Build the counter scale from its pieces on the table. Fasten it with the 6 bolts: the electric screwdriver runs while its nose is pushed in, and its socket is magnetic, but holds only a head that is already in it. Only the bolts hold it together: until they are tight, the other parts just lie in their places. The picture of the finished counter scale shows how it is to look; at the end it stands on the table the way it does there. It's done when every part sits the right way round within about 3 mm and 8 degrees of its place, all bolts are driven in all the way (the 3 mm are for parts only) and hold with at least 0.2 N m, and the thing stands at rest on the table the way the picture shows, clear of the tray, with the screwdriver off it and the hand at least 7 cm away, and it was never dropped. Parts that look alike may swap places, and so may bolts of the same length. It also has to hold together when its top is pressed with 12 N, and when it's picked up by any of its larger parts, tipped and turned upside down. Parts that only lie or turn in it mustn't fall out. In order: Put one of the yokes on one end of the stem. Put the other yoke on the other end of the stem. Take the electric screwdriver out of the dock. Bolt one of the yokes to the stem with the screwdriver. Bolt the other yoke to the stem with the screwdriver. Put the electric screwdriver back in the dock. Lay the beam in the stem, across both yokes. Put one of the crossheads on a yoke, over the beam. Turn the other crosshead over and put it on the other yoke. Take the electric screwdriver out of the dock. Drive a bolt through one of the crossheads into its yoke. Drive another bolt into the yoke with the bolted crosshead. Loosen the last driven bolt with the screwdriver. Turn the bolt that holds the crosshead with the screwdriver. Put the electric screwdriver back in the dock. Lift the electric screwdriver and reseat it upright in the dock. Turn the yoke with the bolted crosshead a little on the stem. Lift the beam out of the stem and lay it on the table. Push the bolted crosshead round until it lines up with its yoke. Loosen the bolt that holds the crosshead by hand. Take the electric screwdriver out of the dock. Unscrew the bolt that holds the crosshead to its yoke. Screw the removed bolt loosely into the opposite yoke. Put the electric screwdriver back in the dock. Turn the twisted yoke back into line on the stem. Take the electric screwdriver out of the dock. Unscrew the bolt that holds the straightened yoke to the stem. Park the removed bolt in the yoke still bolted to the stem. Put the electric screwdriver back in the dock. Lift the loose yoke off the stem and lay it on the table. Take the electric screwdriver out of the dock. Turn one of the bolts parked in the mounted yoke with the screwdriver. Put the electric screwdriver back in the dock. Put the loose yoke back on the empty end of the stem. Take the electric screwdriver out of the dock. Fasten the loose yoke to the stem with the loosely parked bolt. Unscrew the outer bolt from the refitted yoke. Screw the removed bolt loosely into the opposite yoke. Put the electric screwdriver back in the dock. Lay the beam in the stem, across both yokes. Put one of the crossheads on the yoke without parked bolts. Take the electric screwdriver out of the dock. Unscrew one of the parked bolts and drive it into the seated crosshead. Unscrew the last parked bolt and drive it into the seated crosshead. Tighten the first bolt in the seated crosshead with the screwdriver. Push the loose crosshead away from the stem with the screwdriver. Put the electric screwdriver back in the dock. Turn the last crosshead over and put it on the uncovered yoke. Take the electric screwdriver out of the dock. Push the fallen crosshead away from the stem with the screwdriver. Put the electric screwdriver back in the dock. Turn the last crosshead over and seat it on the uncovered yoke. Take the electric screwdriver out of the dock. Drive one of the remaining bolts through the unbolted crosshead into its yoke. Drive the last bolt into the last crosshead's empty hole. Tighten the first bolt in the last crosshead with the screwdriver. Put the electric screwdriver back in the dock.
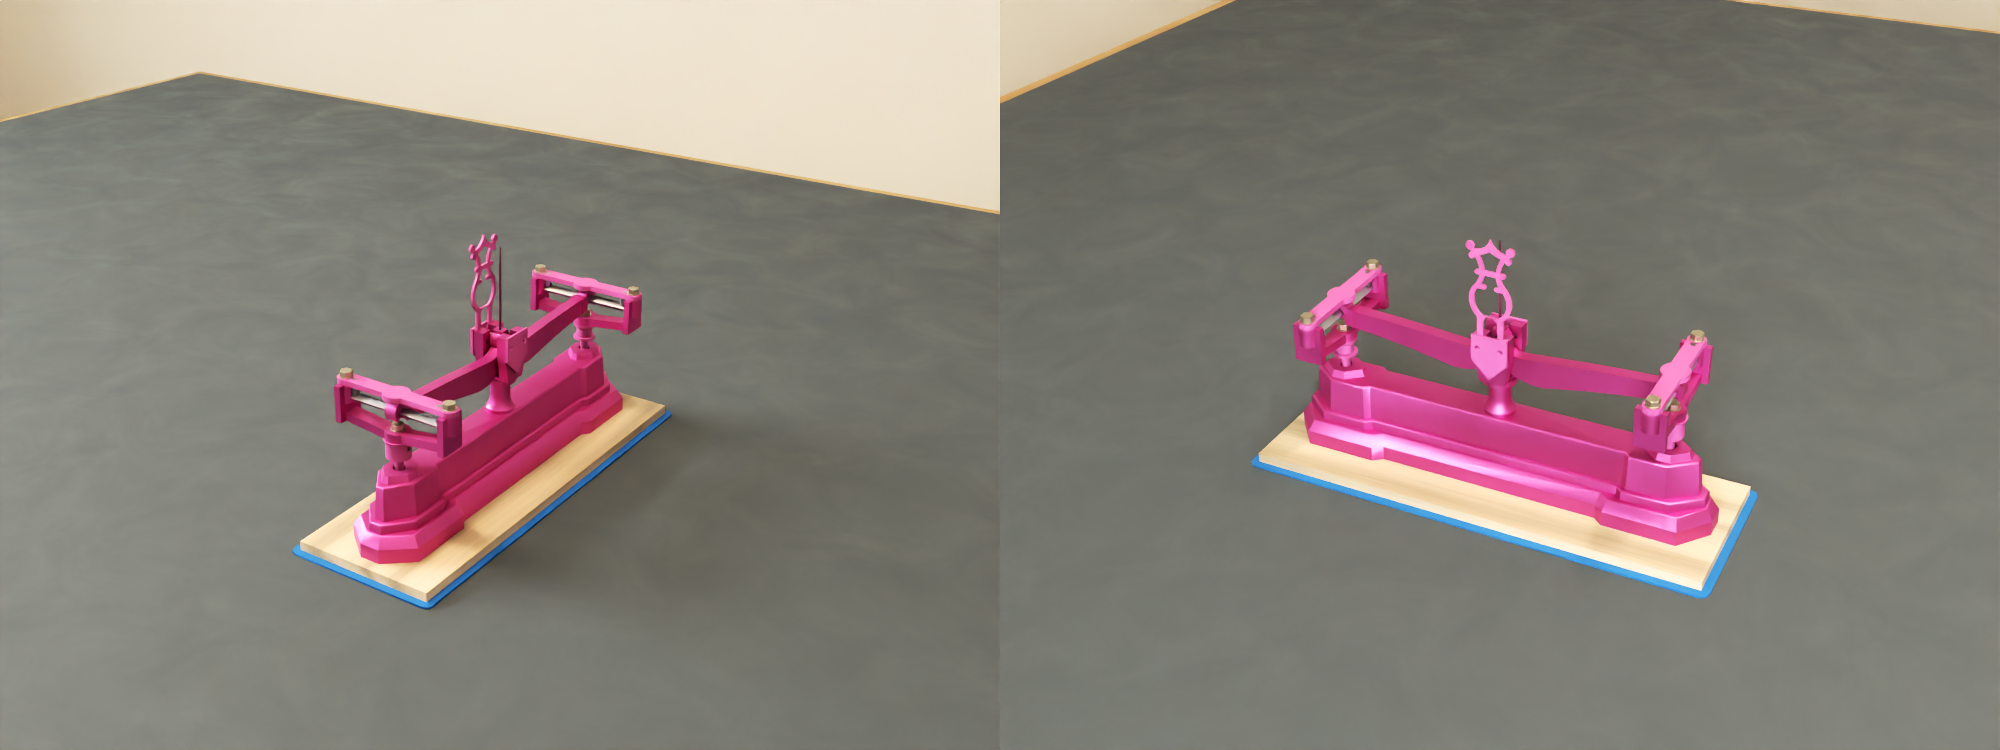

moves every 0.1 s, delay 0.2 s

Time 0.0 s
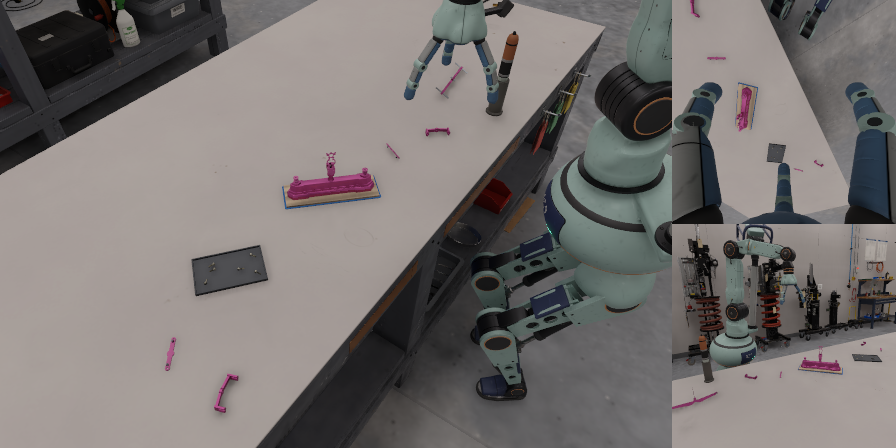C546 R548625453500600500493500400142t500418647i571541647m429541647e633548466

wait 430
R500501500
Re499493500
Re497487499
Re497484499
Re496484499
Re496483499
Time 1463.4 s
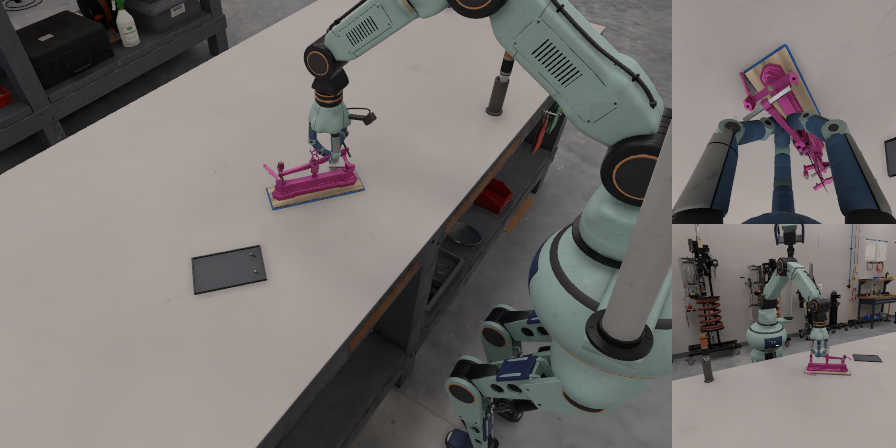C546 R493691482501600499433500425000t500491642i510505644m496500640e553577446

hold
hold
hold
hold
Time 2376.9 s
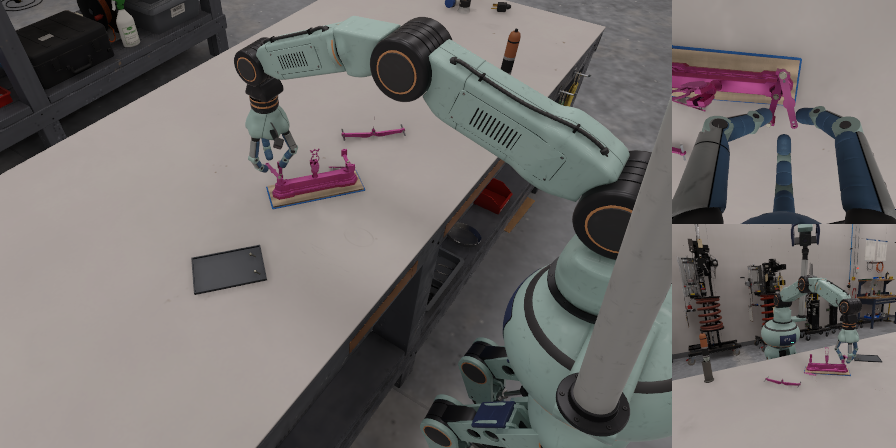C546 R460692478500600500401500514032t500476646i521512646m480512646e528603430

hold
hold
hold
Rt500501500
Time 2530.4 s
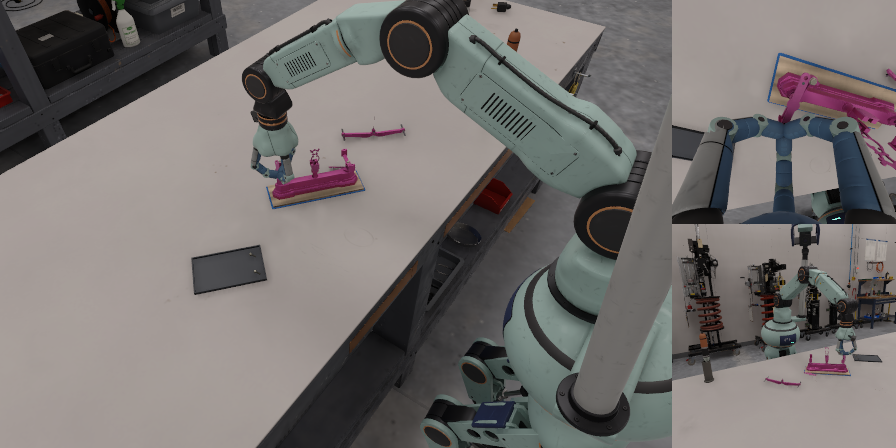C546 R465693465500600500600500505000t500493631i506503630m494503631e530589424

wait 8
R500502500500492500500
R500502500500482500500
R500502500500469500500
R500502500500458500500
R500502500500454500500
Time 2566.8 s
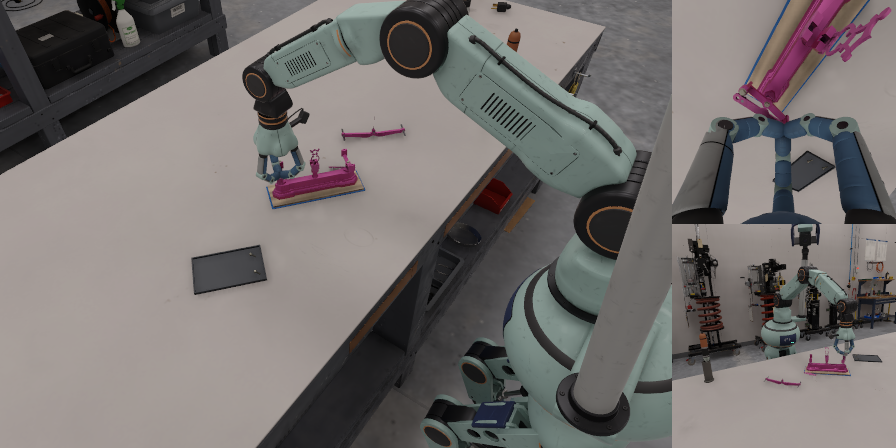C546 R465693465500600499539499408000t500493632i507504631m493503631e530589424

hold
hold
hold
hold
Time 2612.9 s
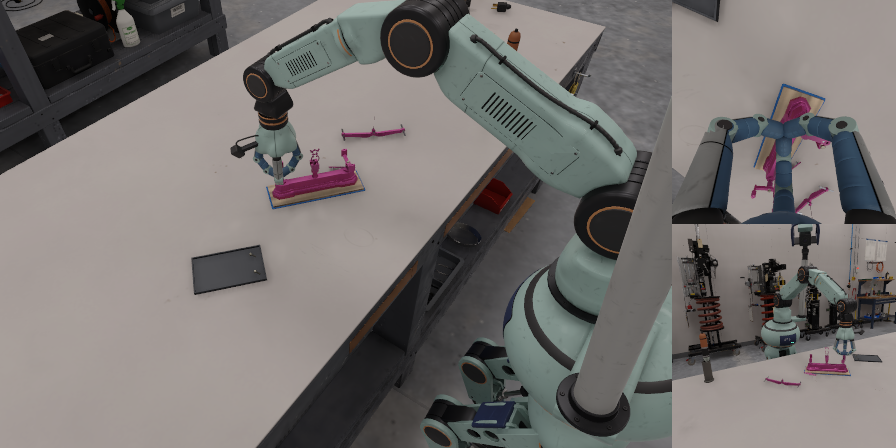C546 R465693465499600500478500598000t500492631i507503631m493504631e530589424

R501503500500444500500
R500503500501444500500
R500502500501444500500
R500502500500443499500
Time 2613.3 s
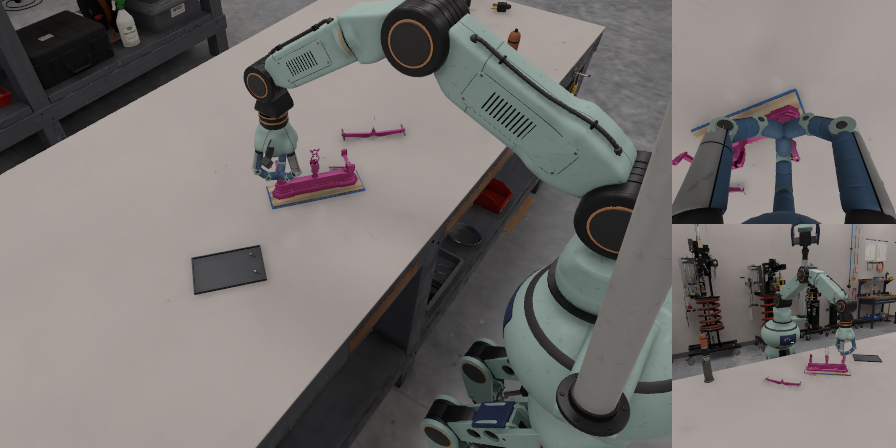C546 R465693465499600500408499540000t500492631i507503631m493504631e530588424

R501503500500444499500
R500500500500505500500
hold
hold
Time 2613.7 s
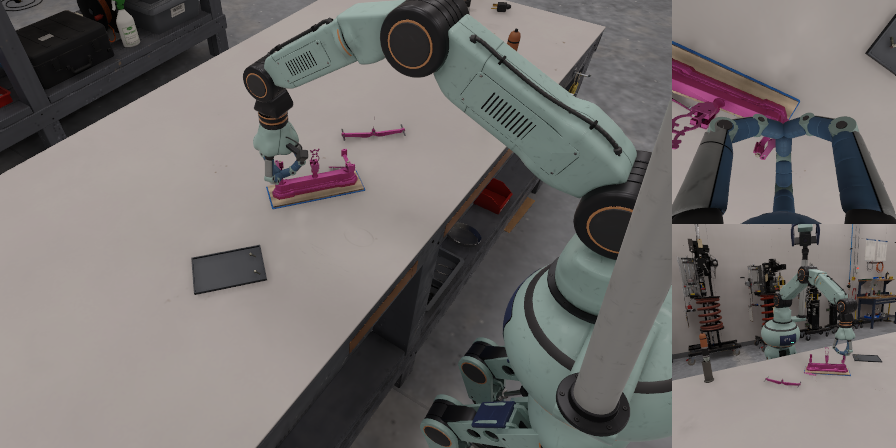C546 R465693465500600500400500493000t500492631i507502631m493503631e530589424

hold
hold
hold
hold
hold
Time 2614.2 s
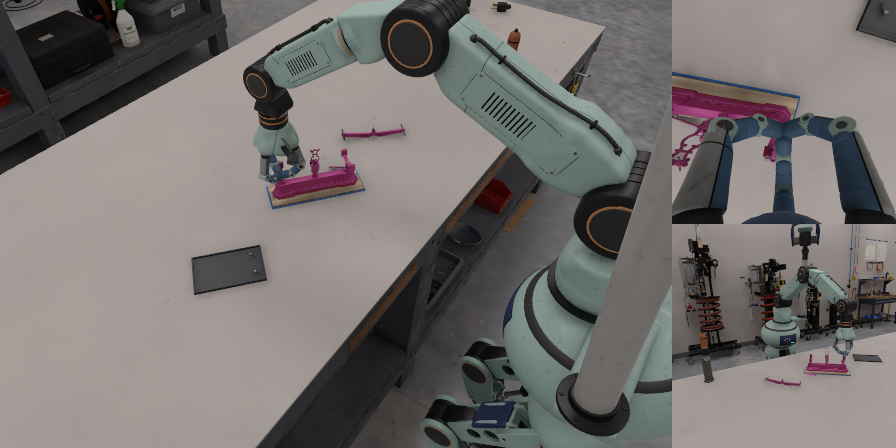C546 R465693465500600500400500503000t500492631i507502631m493504631e530588424

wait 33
Rt500503498i495499497m505498497
Rt500498499i500501499m500500499
Rt500494501i505504501m495503501
Rt500493501i506505501m494504501
Ri505504502m495503502
hold
hold
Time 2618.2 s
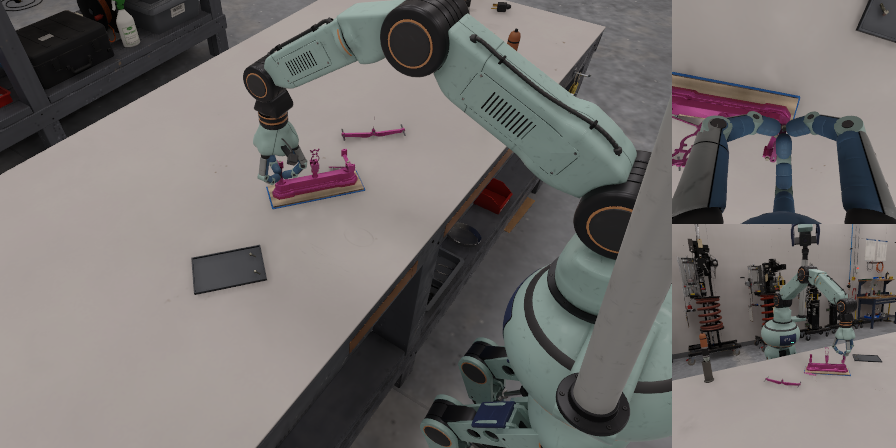C546 R465693465500600500400500503011t500486632i511506632m489506632e530588424

R500499500
R500497500
R500497500
R500497500
R500496500
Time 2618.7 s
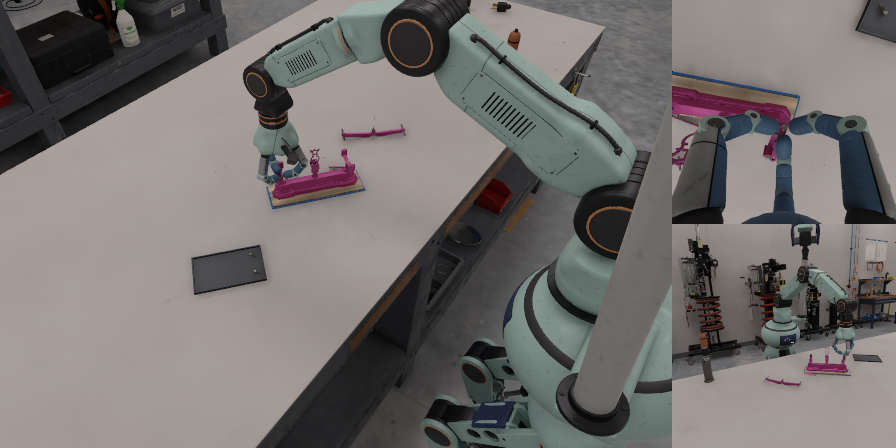C546 R465692465500600500400500503014t500485632i513508633m487507633e530588424

hold
hold
hold
hold
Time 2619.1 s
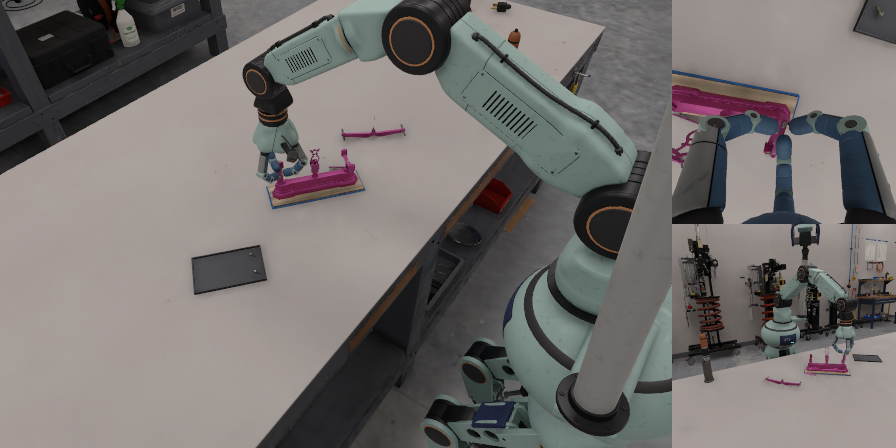C546 R465691465500600500400500503014t500485632i513508633m487507633e531588424

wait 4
R500499500t500496500i504502500m496502500
R500497500
R500495500t500493500i506503500m493504500
R500495500m495503500
R500496500t500497500i503502500
hold
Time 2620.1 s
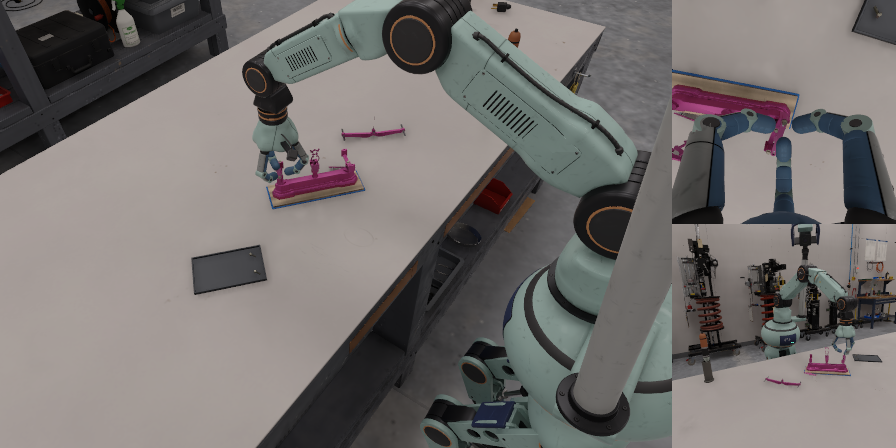C546 R465690465500600500400500503023t500480632i517510633m483509633e531587424

hold
hold
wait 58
R500501500500503500500t500501500i499499500m501500500
R500503499500513500500t500506498i493496496m507496496
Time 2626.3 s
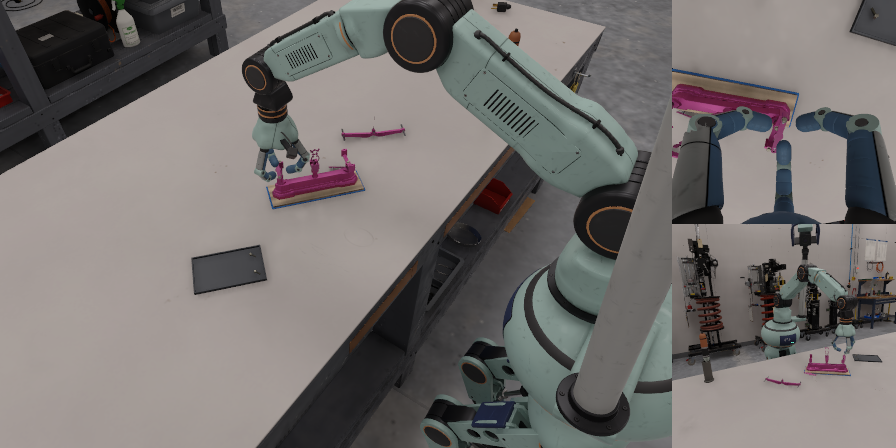C546 R465689465500600500400500503030t500477632i520512633m480511633e531586424

R500506499500525500500t500510495i487493492m513493492
R500506500500537500500t500515491i481489486m519489486
R500505501500546500500t500516490i481489484m519489484
R500503501500549500500t500512495i487492491m514492491
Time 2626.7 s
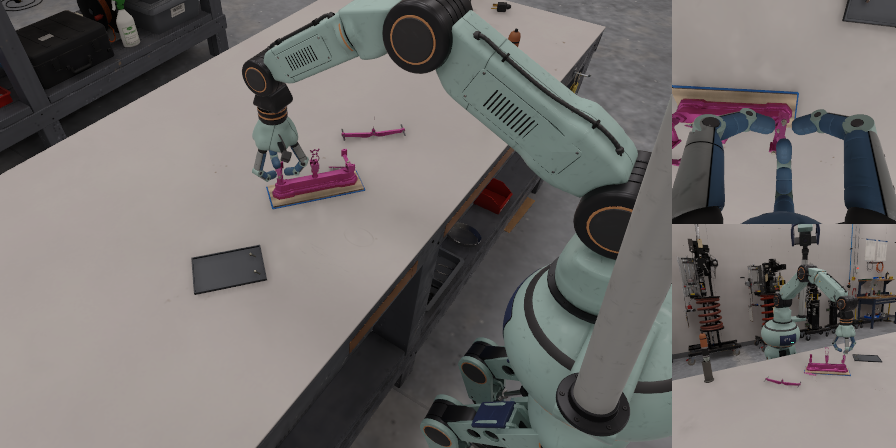C546 R465690464500600500403500523016t500483630i513508629m486508629e531587424

R500501500500550500500t500508498i489494494m512494494
R500500500500550500500t500494506i506504507m494504507
R500500500500549500500t500493506
R500500500499550500500t500494504
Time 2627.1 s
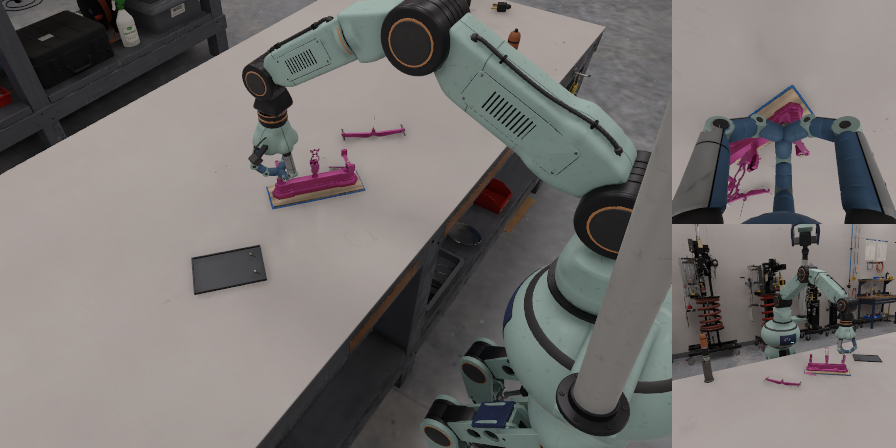C546 R465692465500600500443500582000t500492627i506503627m494503627e530588424

R500500500499550500500
R500500500500550500500
R500500500500550500500
R500500500500549500500
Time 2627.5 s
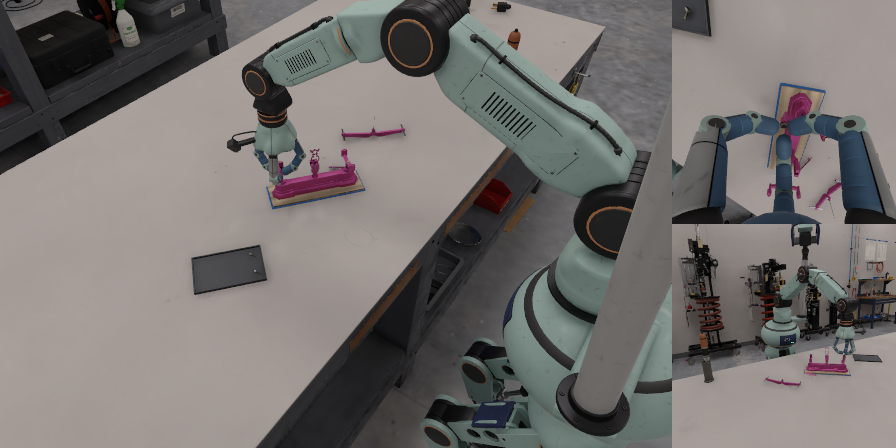C546 R465692465500600499525501597013t500485632i512507632m488507632e530588424

R500500500500549500500
R500500500500550500500
R500499500500547500500
R500500500500537500500
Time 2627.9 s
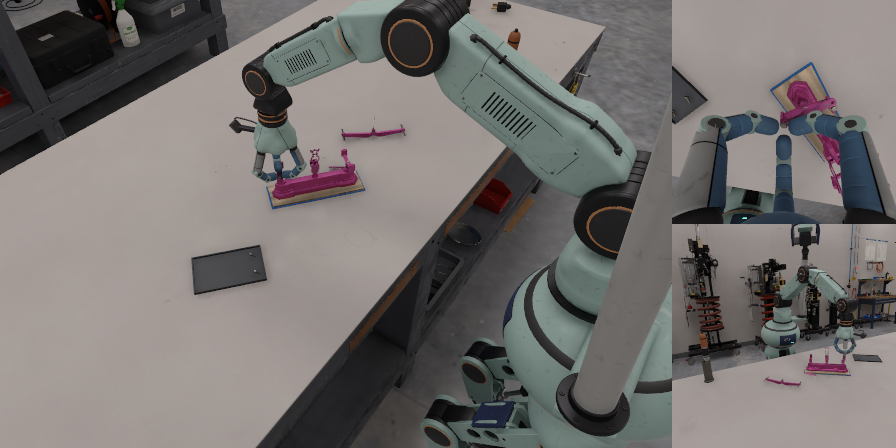C546 R465692465500600499585500553013t500485632i512507632m488507632e530588424

R500500499500525500500
R500500499500513500500
hold
hold
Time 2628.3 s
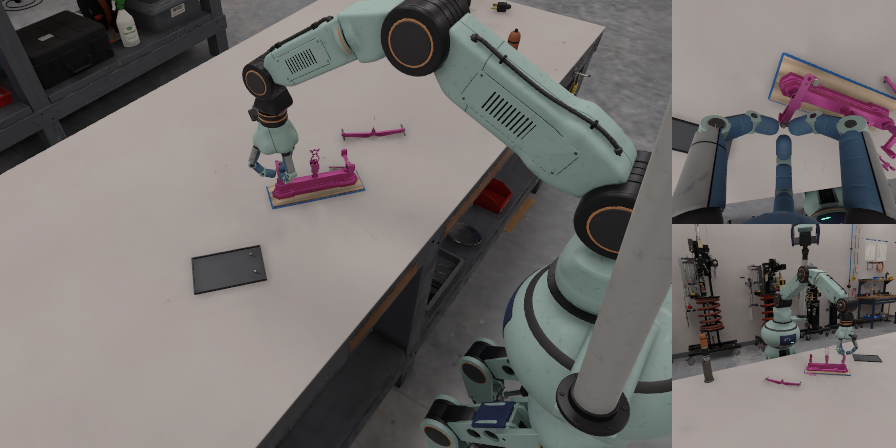C546 R465692464500600499600500506013t500485632i512507632m488507632e530588424

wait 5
R500501501
R500502501
R500503500
hold
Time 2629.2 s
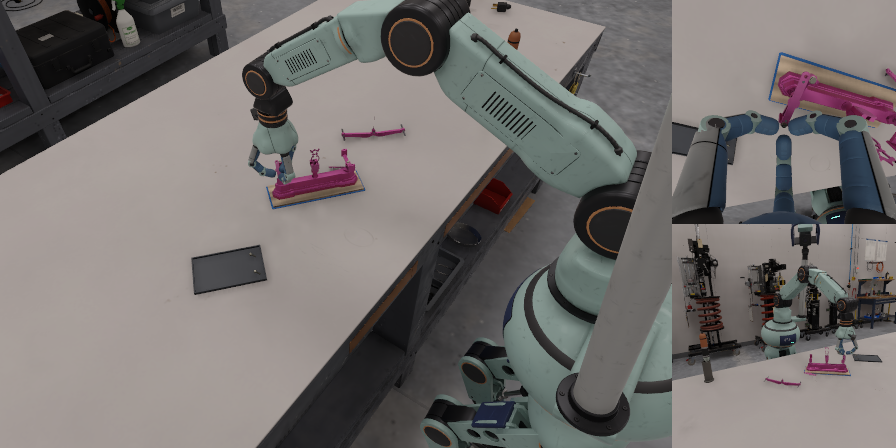C546 R465692465500600499600500505013t500485632i512507632m488507632e530588424

R500501500
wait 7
Rt500502499i497499499m503498499
Rt500504498i495497497m506497497
Rt500505497i494496496m507496496
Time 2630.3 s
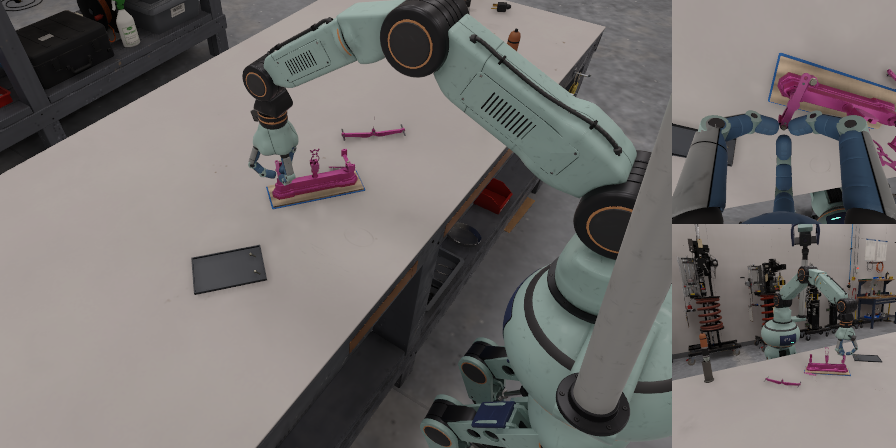C546 R465693465500600499600500505013t500485632i512507632m488507632e530589424

Rt500503499i497498498m503498498
Rt500503499i497498498m503498498
Rt500503500i497498499
Ri496498499m504499499
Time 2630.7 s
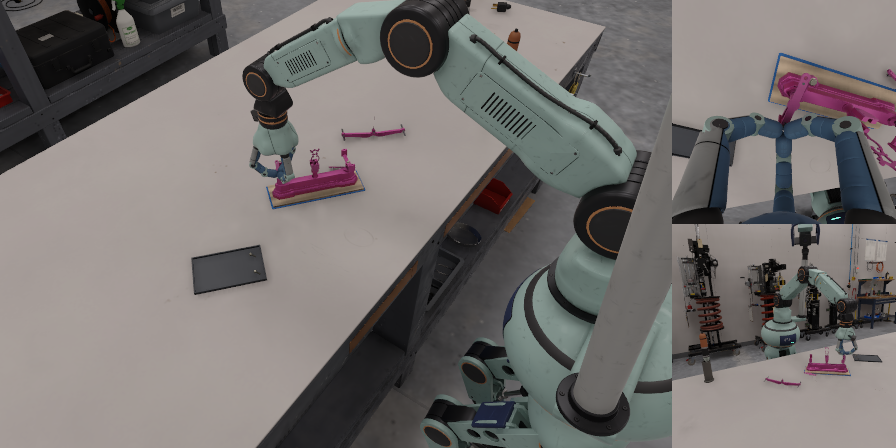C546 R465693465500600499600500505000t500491630i507503629m493503629e530589424

Rt500501500i499500500m502500500
Rt500502499i497499499m504498498
R500501500t500503499i496498498
hold
Rt500503499i496498498m505498498
Rt500503498i495498498m505498497
hold
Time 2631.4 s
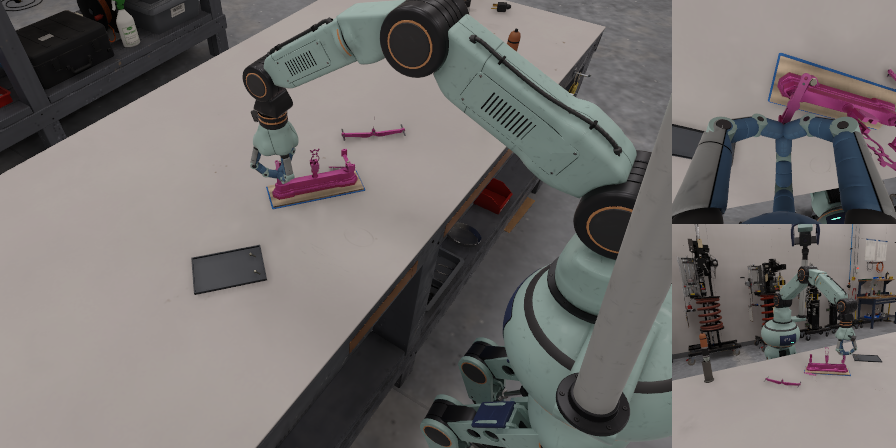C546 R465693465500600499600500505000t500492631i506503630m494503631e530589424

Rt500504498m505497497
hold
Ri495497497
hold
R500501499m506497496
hold
Rt500504498
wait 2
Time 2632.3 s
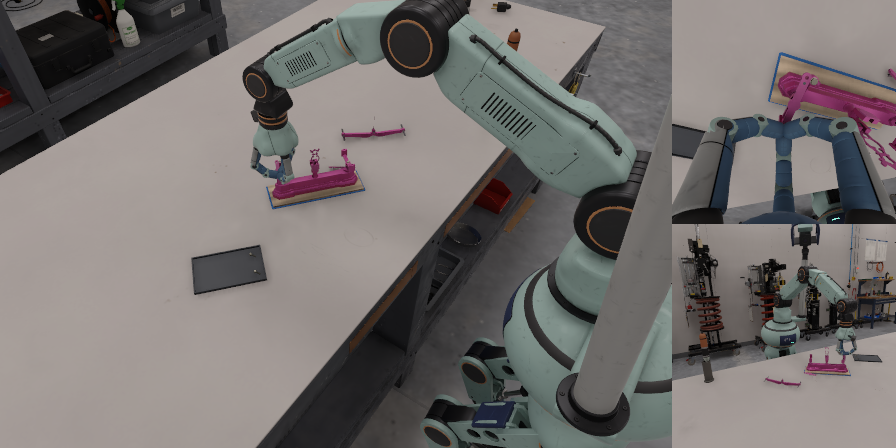C546 R465693464500600499600500505000t500493631i506503631m494503631e530589424

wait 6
R500501500501499500500
R500501500501490500500
R500501500500479500500
R500501500500465500500
R500501501500454500500
R500501501500450500500
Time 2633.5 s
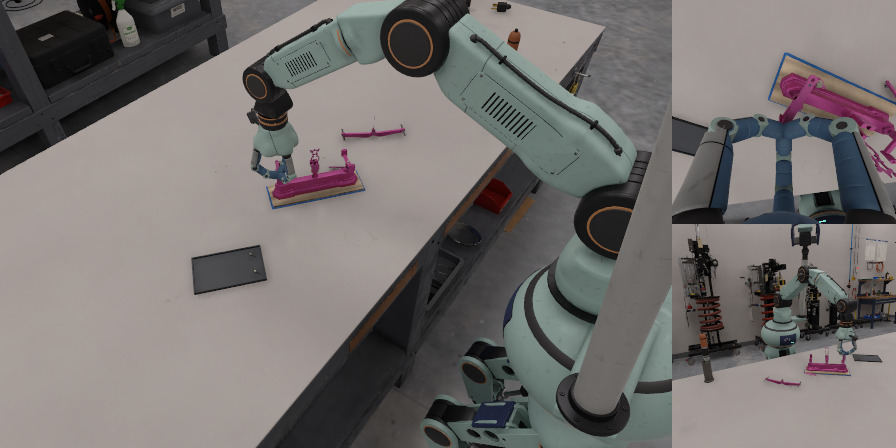C546 R465693464500600500598500521000t500493631i506503631m494503631e530588424

R500501500500449500500
R500501500500449500500
R500501500500449500500
R500501500501449500500
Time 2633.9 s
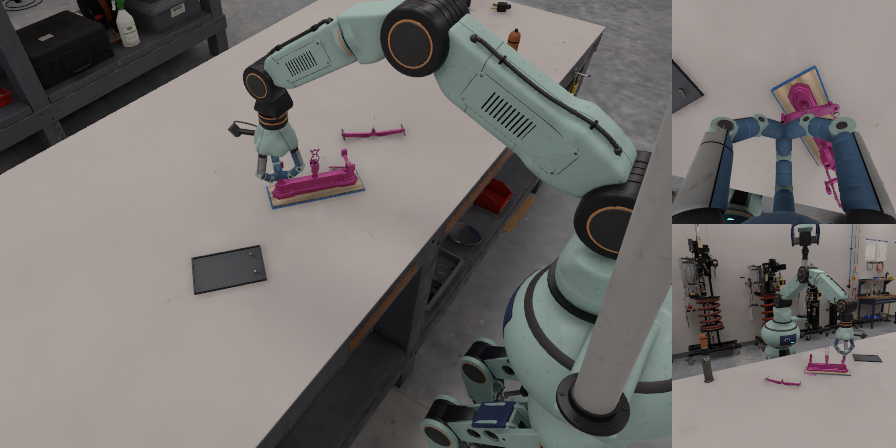C546 R465693464500600500551500586000t500493631i506503631m494503631e530588424

R500501500501448500500
R500501500500449500500
R500500500500449499500
R500501500500449499500
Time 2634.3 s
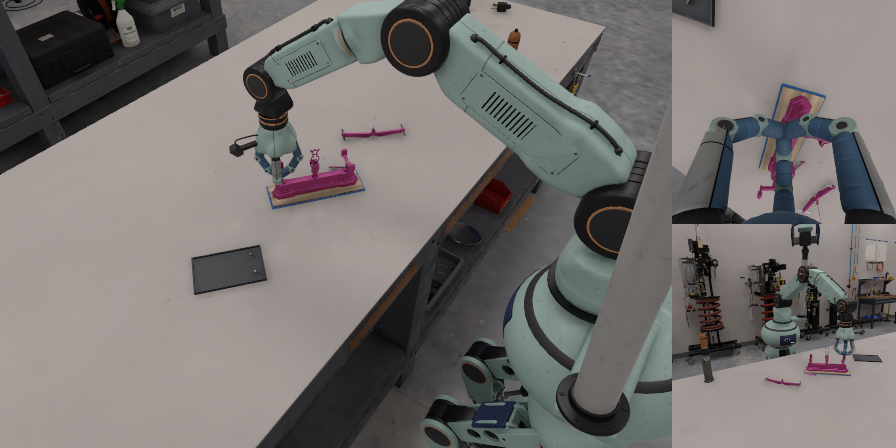C546 R465693464500600500476500597000t500493631i506503631m494503631e530588424

R500501500500449500500
R500500500500449500500
R500501500500450500500
R500501500500449500500
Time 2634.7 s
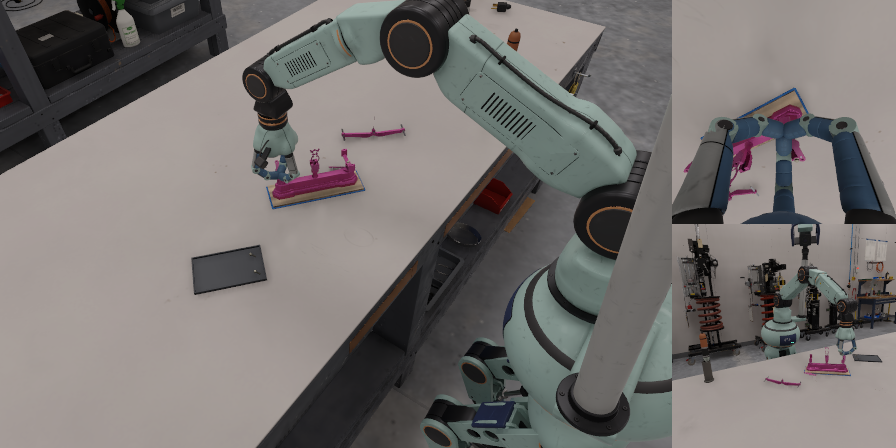C546 R465693464500600500414500552000t500492631i506503631m494503631e530588424

R500501500500449500500
R500501500500450500500
R500501500501450500500
R499501500501449500500
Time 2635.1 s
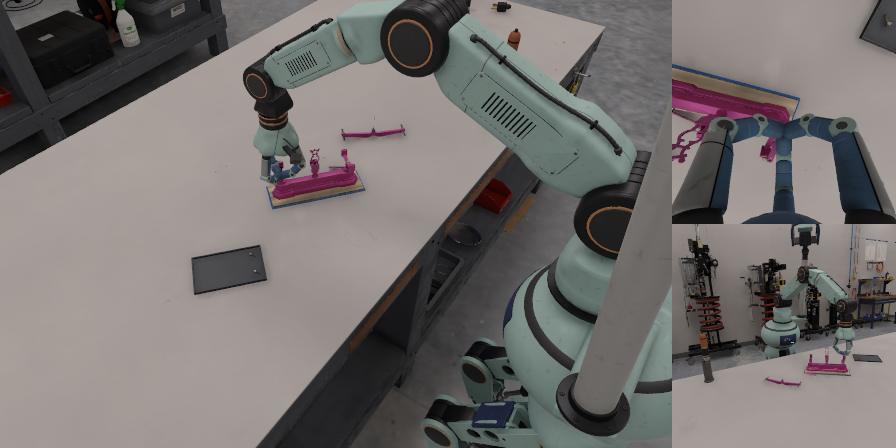C546 R465693464500600499403500477000t500492632i506503631m494503631e530588424

R499501500500449500500
R499501500500450500500
R500500500500450500500
R500500500500449500500
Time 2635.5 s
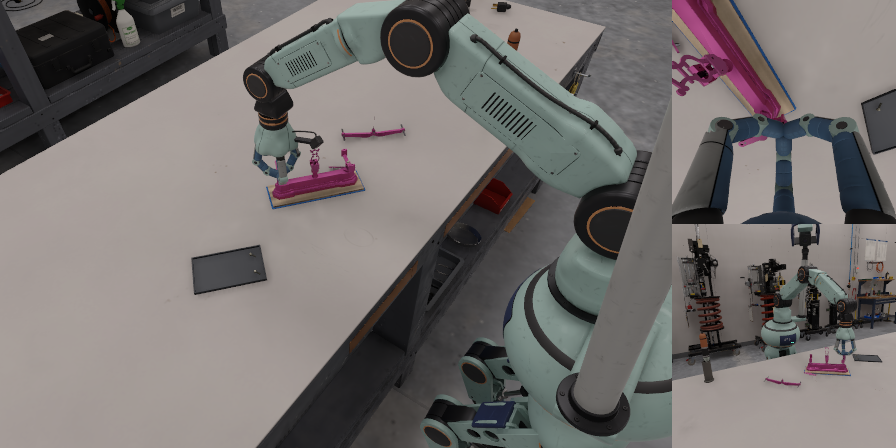C546 R465693465500600500447499415000t500492632i506503631m494503631e530589424

R500501500501450500500
R500501500501458500500
R500500500500469500500
R500501500500484500500
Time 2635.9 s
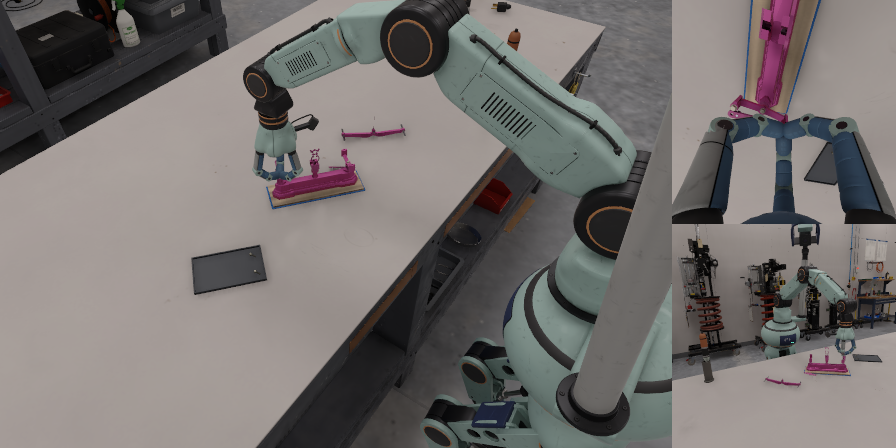C546 R465693465500600500519500402000t500492632i506503631m494503631e530588424

R500501500500495500500
hold
hold
hold
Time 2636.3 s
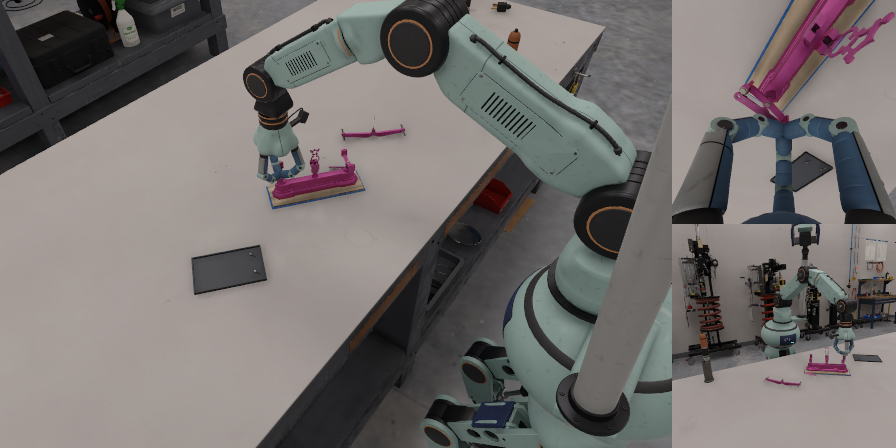C546 R465693465500600500539500408000t500492632i506503631m494503631e530589424

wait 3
Rt500503498i496498497m504498497
R500500500t500499499i500501499m499501499
Rt500494500i505503501m494503501
Rt500493501i507504502m493504502
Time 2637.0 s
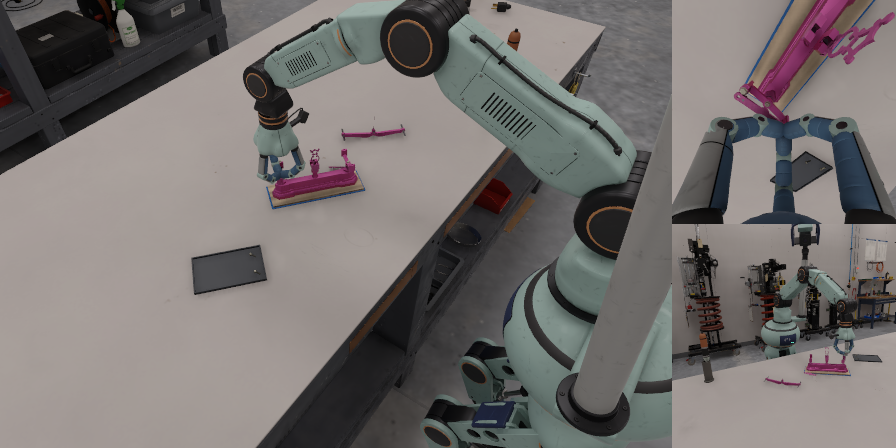C546 R465693465500600500539500408000t500492632i506503631m494503631e530589424

hold
hold
Rm499501500
R500499500
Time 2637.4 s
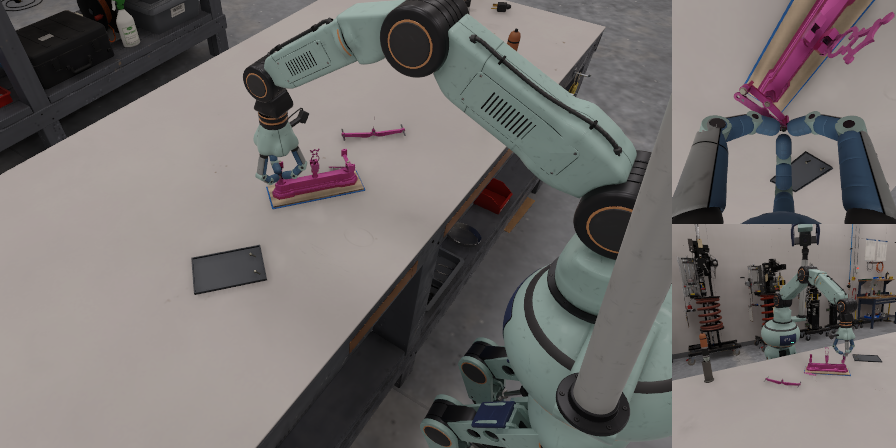C546 R465693465500600500539500408013t500485632i513507632m487507633e530589424

R500498499
R500497499
R500497500
R500498500
